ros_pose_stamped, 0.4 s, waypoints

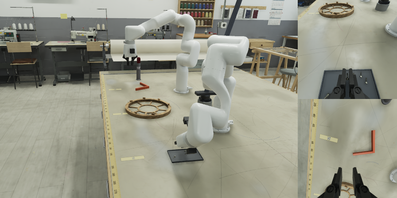R 469 -431 231, 0 0 -100, -97 -25 0, 24. L 354 551 58, -6 -77 -63, -100 7 0, 6. Camera 728 1462 645, -20 -91 -35, -98 21 2
right_pose: {position: {x: 0.4693, y: -0.4307, z: 0.2307}, orientation: {x: -0.792, y: 0.611, z: -0.001, w: 0.002}}
right_gripper: {position: 0.0240}
left_pose: {position: {x: 0.3539, y: 0.5507, z: 0.0580}, orientation: {x: 0.615, y: -0.663, z: 0.291, w: 0.313}}
left_gripper: {position: 0.0062}

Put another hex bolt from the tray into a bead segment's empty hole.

right_pose: {position: {x: 0.4692, y: -0.4309, z: 0.2307}, orientation: {x: -0.792, y: 0.611, z: -0.001, w: 0.002}}
left_pose: {position: {x: 0.3988, y: 0.4095, z: 0.0822}, orientation: {x: 0.540, y: -0.789, z: 0.167, w: 0.240}}
left_gripper: {position: 0.0000}
